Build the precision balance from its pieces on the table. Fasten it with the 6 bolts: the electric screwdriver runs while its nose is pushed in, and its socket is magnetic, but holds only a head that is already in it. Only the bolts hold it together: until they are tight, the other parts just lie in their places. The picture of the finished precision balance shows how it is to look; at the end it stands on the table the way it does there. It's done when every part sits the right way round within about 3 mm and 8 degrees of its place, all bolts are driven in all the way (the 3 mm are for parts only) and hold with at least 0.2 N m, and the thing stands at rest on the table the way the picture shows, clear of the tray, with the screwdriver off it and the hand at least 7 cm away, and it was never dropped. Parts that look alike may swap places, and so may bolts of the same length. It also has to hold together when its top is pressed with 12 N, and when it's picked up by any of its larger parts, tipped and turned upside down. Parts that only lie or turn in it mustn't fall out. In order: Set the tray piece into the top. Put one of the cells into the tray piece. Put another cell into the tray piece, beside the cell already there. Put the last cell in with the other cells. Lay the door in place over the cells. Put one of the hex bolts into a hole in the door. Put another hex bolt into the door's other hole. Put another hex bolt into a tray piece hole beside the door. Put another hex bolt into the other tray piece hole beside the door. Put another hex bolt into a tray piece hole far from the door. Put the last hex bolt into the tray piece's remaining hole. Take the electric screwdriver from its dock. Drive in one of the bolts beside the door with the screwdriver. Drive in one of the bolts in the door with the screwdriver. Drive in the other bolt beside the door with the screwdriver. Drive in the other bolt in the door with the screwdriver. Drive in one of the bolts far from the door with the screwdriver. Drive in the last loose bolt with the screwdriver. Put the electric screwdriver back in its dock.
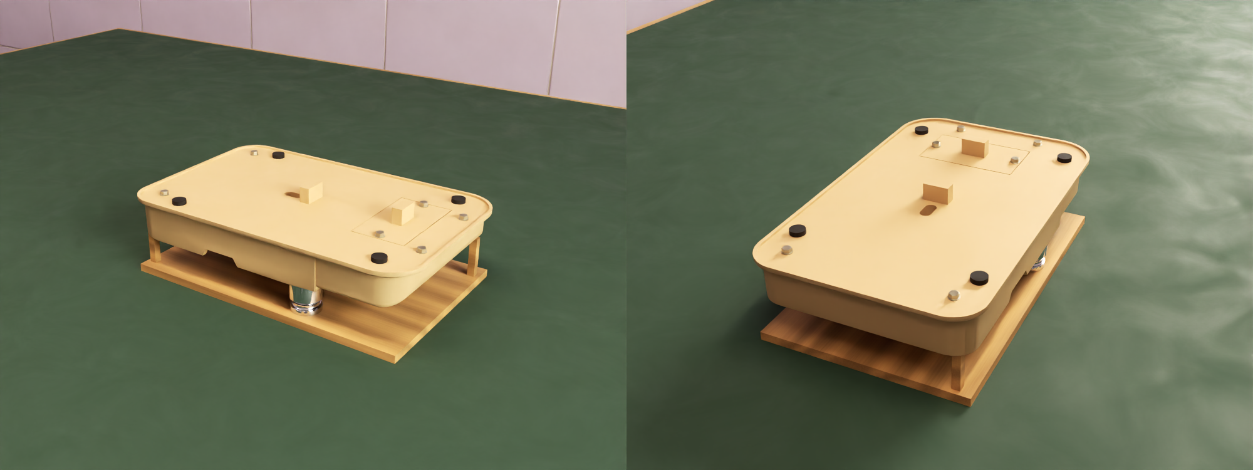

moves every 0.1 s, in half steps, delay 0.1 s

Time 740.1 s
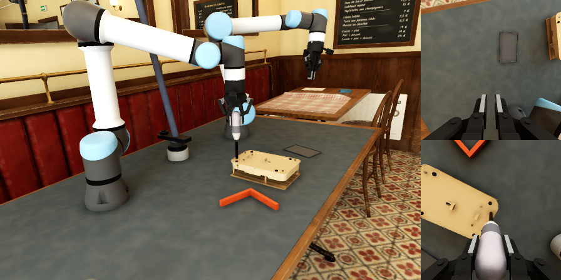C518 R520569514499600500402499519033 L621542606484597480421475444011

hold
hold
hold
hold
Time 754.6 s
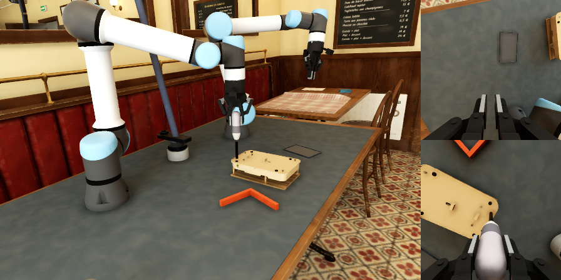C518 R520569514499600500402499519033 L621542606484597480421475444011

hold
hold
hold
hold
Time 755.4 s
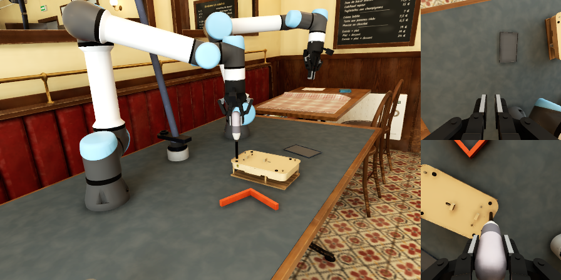C518 R520569514499600500402499519033 L621542606484597480421475444011

hold
hold
hold
hold
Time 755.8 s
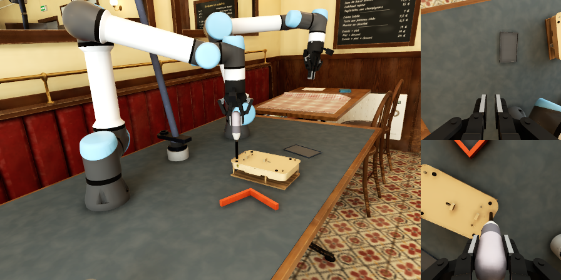C518 R520569514499600500402499519033 L621542606484597480421475444011

hold
hold
hold
hold
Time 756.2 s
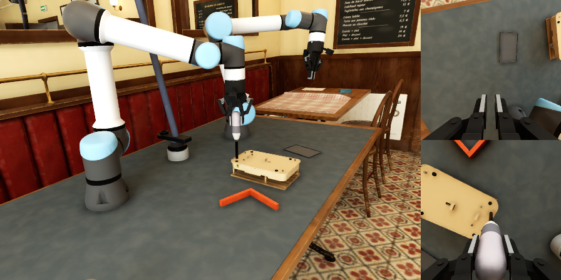C518 R520569514499600500402499519033 L621542606484597480421475444011

hold
hold
hold
hold
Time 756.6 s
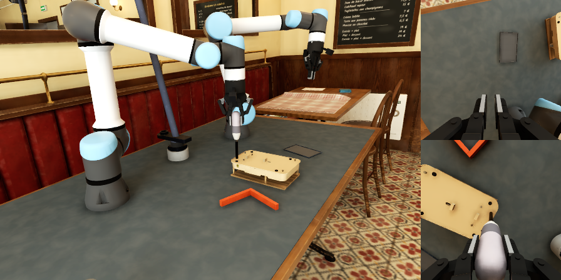C518 R520569514499600500402499519033 L621542606484597480421475444011

hold
hold
hold
hold
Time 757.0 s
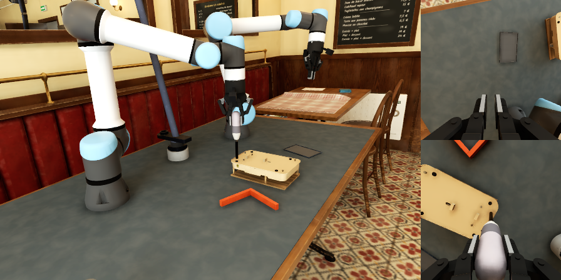C518 R520569514499600500402499519033 L621542606484597480421475444011

R499508498
R504502495502500503500
R508496491505500506500
R515498483509500511500
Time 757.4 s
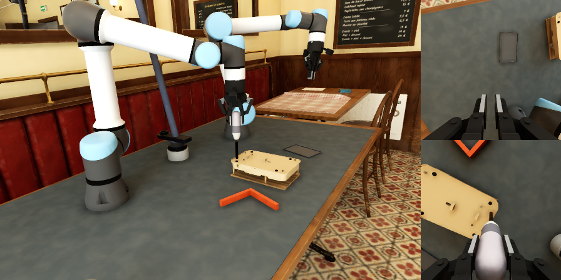C518 R520569513498600501402498519033 L621542606484597480421475444011

R518502478513500513500
R525504473515500516500
R525506473516500518500
R526508472518502517500
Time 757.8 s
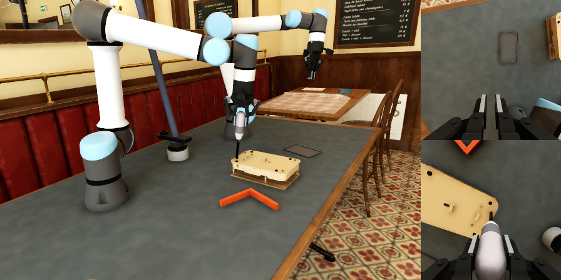C518 R524569509488599511403486518033 L621542606484597480421475444011

R525508473518502517500
R524510476515500516500
R521510478514500515500
R515508483510500510500
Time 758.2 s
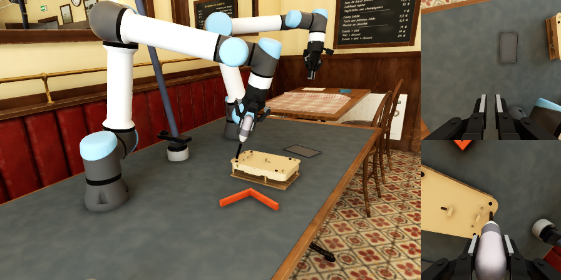C518 R530571503474593525406469515033 L621542606484597480421475444011

R508506491508500507500
R505500496
R503494498
R500490497
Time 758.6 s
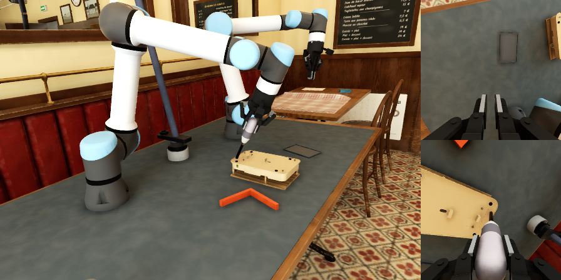C518 R532572501468590531408463513033 L621542606484597480421475444011

R502486496
R500480497499500498500
R498474501496500495500
R497474502495500494500
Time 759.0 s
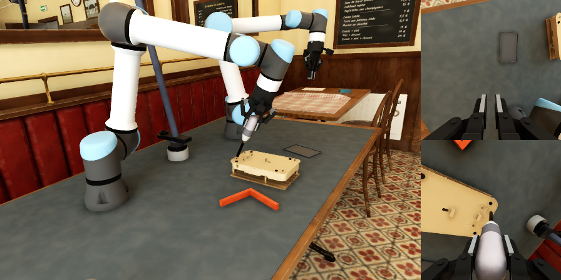C518 R532569500469590531408464513033 L621542606484597480421475444011

R495482504492500493500
R487486510483500485500
R478484517472500474500
R475480520467500467500
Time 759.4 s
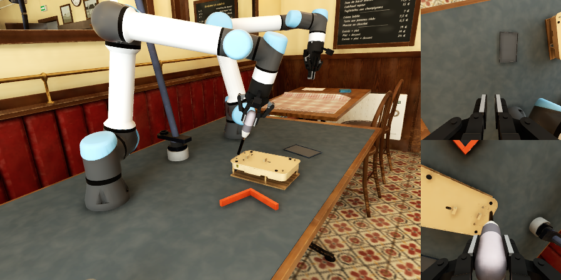C518 R530565502476594523405472516033 L621542606484597480421475444011

R472482519467500467500 L500500500
R483488513477500477500
R492496506489500489500
R497500502495500496500
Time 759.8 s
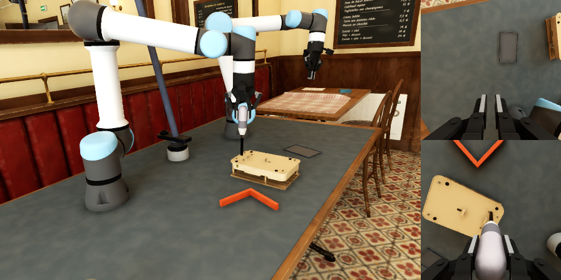C518 R526562505497600502402497519033 L621542606484597480421475444011

hold
hold
hold
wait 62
R501502502
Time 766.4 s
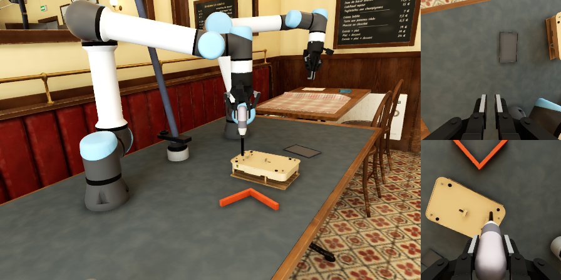C518 R525562506498600500402499519033 L621542606484597480421475444011

R501506504500500497500
R502508506
R502508506
R501508504
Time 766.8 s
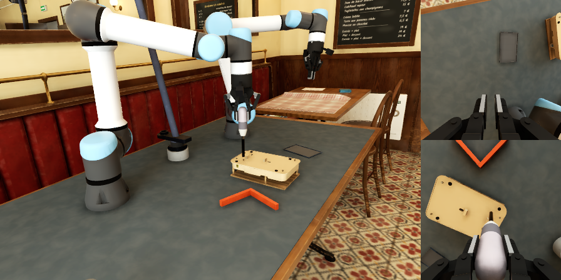C518 R526564507500600500402500519033 L621542606484597480421475444011

R501508502
R501508502
R501506502
R500504500
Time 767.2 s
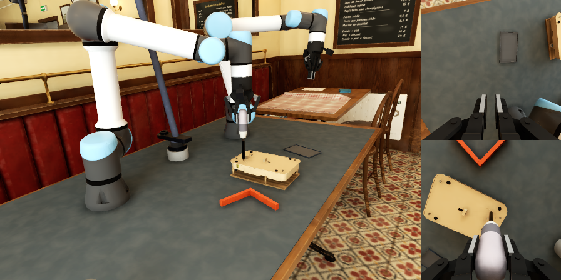C518 R526566507500600500402500519033 L621542606484597480421475444011

hold
R500502500
R500502500
R500504500
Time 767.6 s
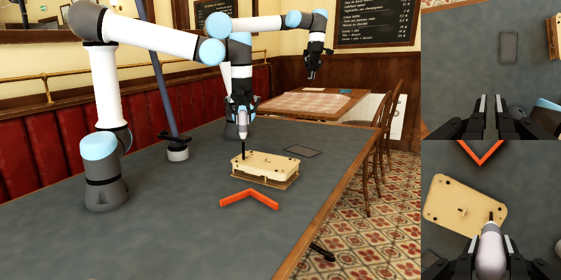C518 R526567507500600499402500519033 L621542606484597480421475444011

hold
R500506500
hold
R498508501
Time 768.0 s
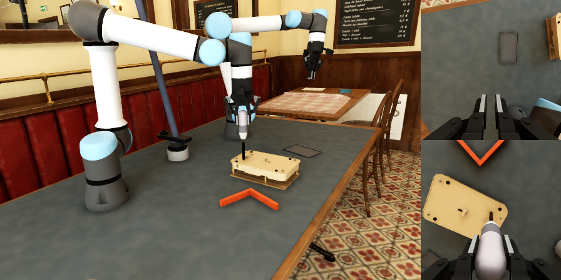C518 R526567507500600499402500519033 L621542606484597480421475444011

hold
R498508501
R500510500
hold
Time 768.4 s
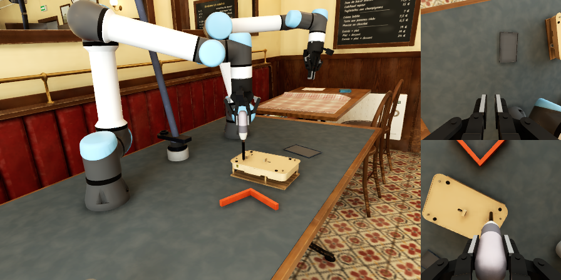C518 R526567507500600499402500519033 L621542606484597480421475444011

hold
R498510501
hold
hold
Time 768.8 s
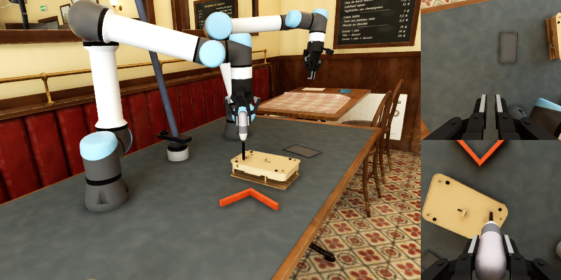C518 R526568507500600499402500519033 L621542606484597480421475444011

hold
hold
hold
hold
hold
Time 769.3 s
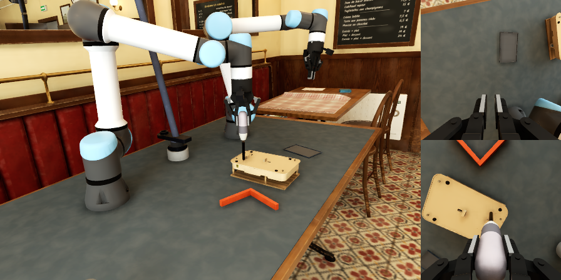C518 R526568507500600499402500519033 L621542606484597480421475444011

hold
hold
hold
hold
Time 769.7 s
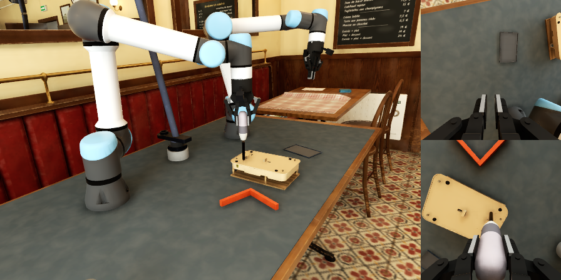C518 R526568507500600499402500519033 L621542606484597480421475444011

hold
hold
hold
hold
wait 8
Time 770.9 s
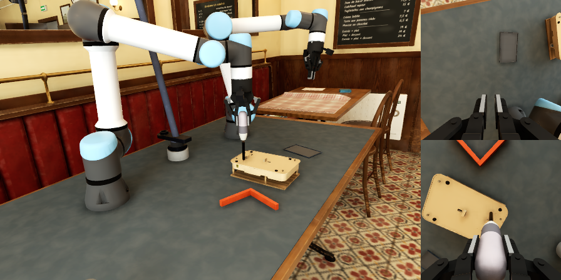C518 R526568507500600499402500519033 L621542606484597480421475444011

hold
hold
hold
hold
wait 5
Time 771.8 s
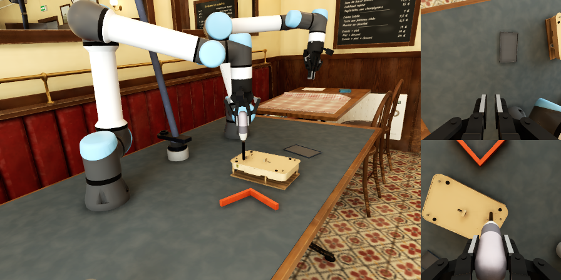C518 R526568507500600499402500519033 L621542606484597480421475444011

hold
hold
hold
hold
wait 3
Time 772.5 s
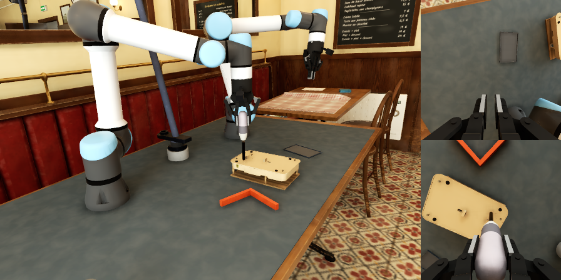C518 R526568507500600499402500519033 L621542606484597480421475444011

hold
hold
hold
hold
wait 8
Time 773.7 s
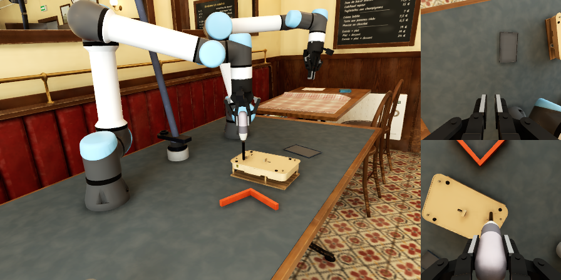C518 R526568507500600499402500519033 L621542606484597480421475444011

hold
hold
hold
hold
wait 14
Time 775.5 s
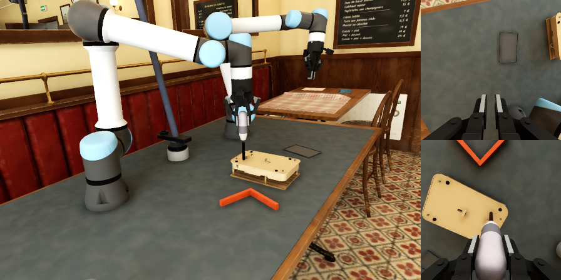C518 R526568507500600499402500519033 L621542606484597480421475444011

hold
hold
hold
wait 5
R498510501
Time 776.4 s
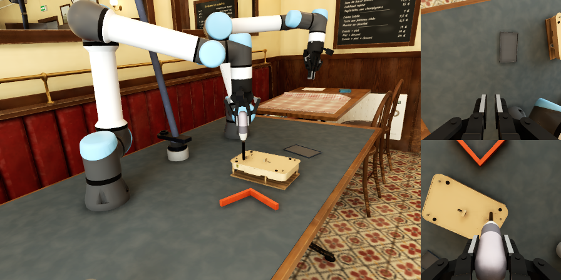C518 R526568507500600499402500519033 L621542606484597480421475444011

hold
R500510500
hold
R500510500
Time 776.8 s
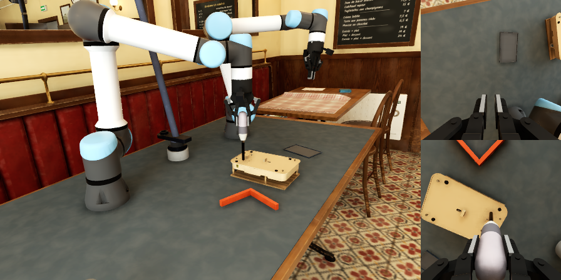C518 R526568507499600500402499519033 L621542606484597480421475444011

hold
hold
hold
hold
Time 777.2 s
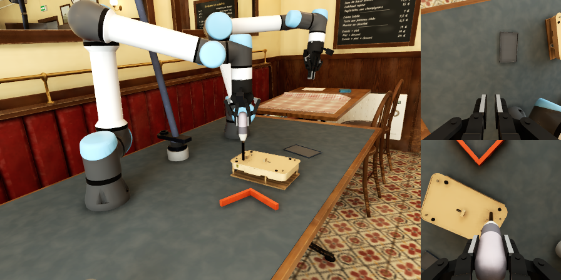C518 R526568507499600500402499519033 L621542606484597480421475444011

hold
R500510500
hold
hold
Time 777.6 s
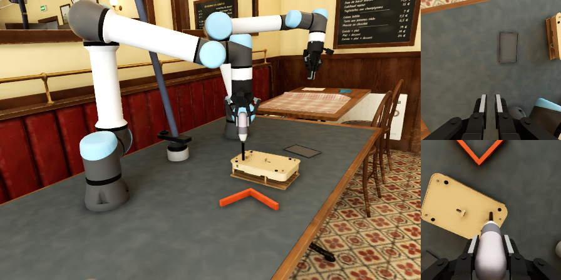C518 R526568507499600500402499519033 L621542606484597480421475444011

hold
R500510500
hold
hold
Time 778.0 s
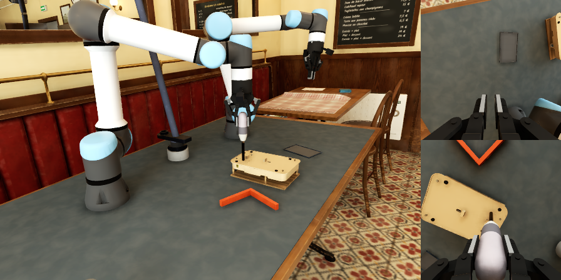C518 R526569507499600500402499519033 L621542606484597480421475444011

hold
hold
hold
hold
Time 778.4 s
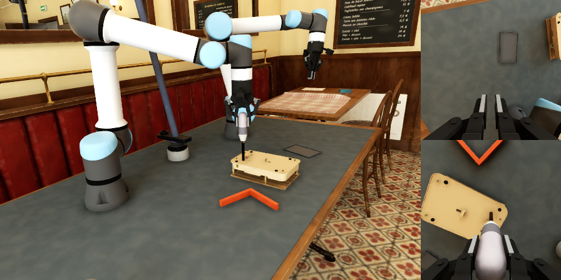C518 R526569507499600500402499519033 L621542606484597480421475444011

hold
hold
hold
hold
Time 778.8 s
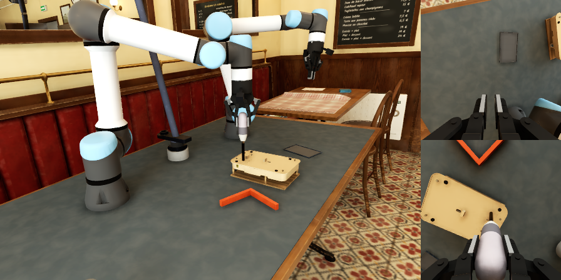C518 R526569507499600500402499519033 L621542606484597480421475444011

R500508500
hold
R500510500
hold
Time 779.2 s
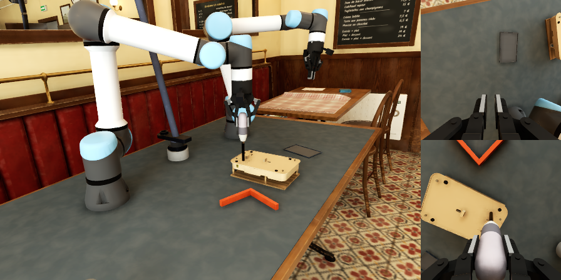C518 R526569507499600500402499519033 L621542606484597480421475444011

hold
hold
R500510500
hold
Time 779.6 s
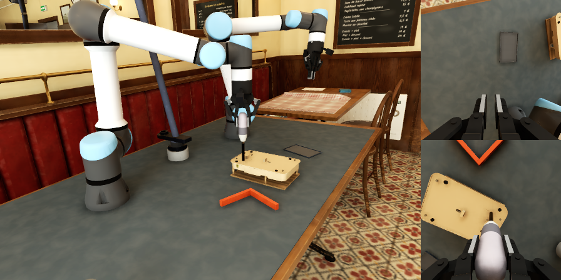C518 R526569507499600500402499519033 L621542606484597480421475444011

hold
hold
hold
hold
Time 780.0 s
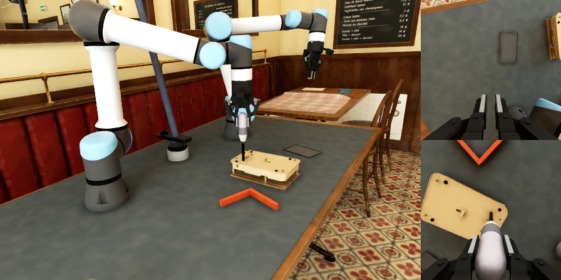C518 R526569507499600500402499519033 L621542606484597480421475444011

hold
hold
hold
hold
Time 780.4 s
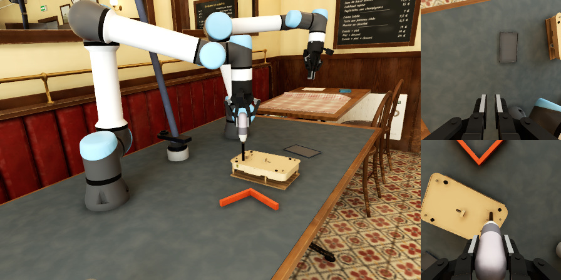C518 R526569507499600500402499519033 L621542606484597480421475444011

hold
hold
hold
hold
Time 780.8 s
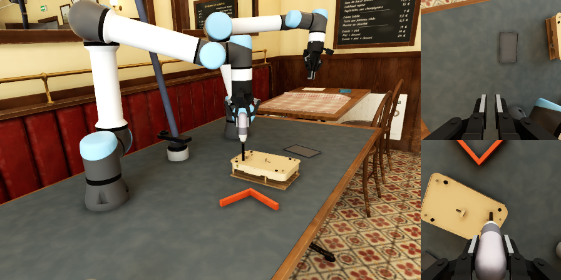C518 R526569507499600500402499519033 L621542606484597480421475444011

hold
hold
hold
hold
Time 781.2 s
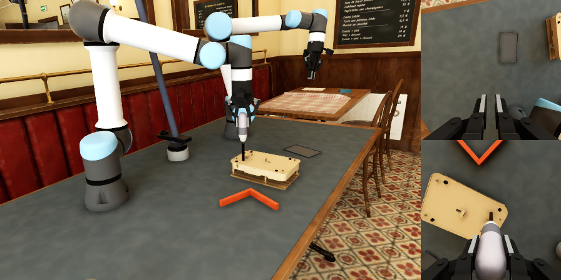C518 R526569507499600500402499519033 L621542606484597480421475444011

hold
hold
hold
hold
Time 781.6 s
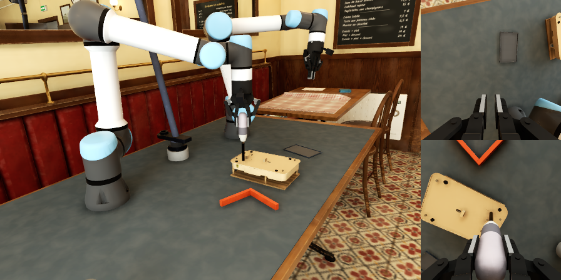C518 R526569507499600500402499519033 L621542606484597480421475444011

hold
hold
hold
hold
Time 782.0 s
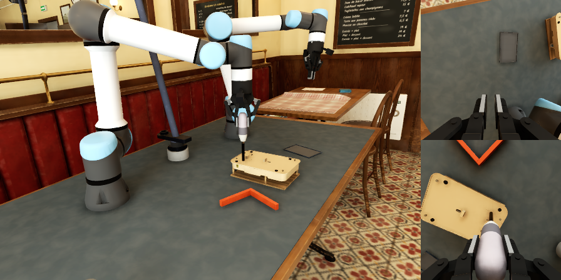C518 R526569507499600500402499519033 L621542606484597480421475444011

hold
hold
hold
hold
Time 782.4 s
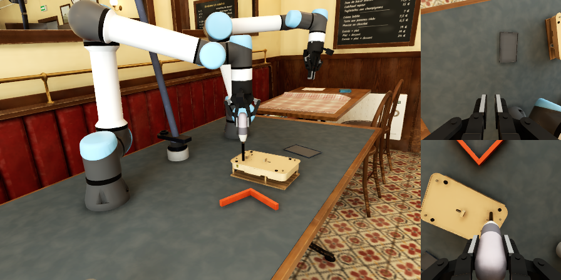C518 R526569507499600500402499519033 L621542606484597480421475444011

hold
hold
hold
hold
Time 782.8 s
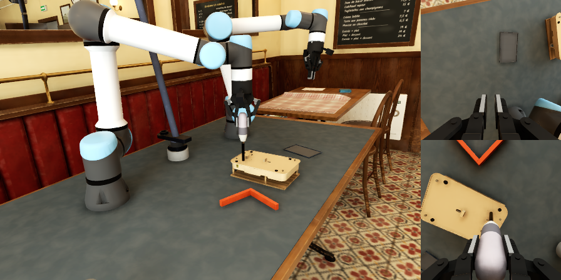C518 R526569507499600500402499519033 L621542606484597480421475444011

hold
hold
hold
hold
